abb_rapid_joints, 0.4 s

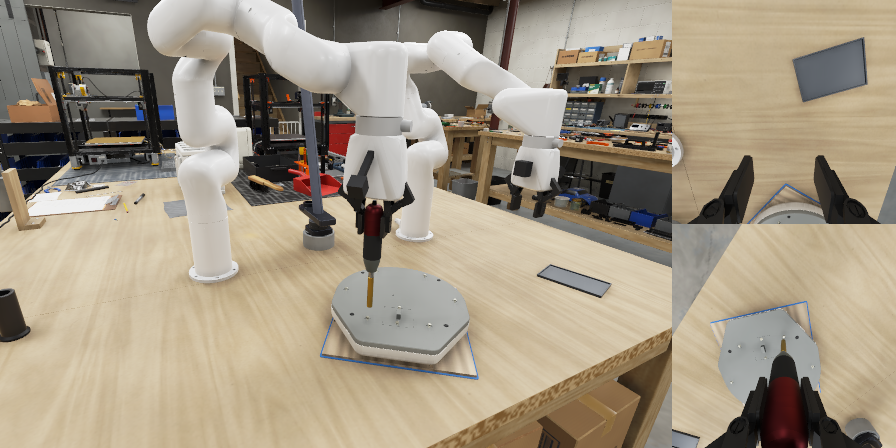R joints 53 0 -23 114 0 66 79, 470 -96 246, 0 0 -100, -75 -66 0, 33. L joints 156 23 -172 146 4 57 72, 391 419 191, 0 1 -100, 100 0 0, 60. Camera 978 -419 456, -84 41 -34, 43 90 2
T_ROB_R: MoveAbsJ [52.7,-0.2,-22.9,114.1,-0.2,66.2,78.5], vmax, fine, tool0;
T_ROB_R: g_MoveTo 33.2;
T_ROB_L: MoveAbsJ [156.3,22.9,-171.6,145.5,3.6,56.9,72.3], vmax, fine, tool0;
T_ROB_L: g_MoveTo 60.4;

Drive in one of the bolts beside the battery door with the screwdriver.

T_ROB_R: MoveAbsJ [52.0,0.7,-23.1,116.3,0.2,63.1,77.6], vmax, fine, tool0;
T_ROB_R: g_MoveTo 0.1;
T_ROB_L: MoveAbsJ [156.3,22.8,-171.6,145.5,3.6,57.0,72.3], vmax, fine, tool0;
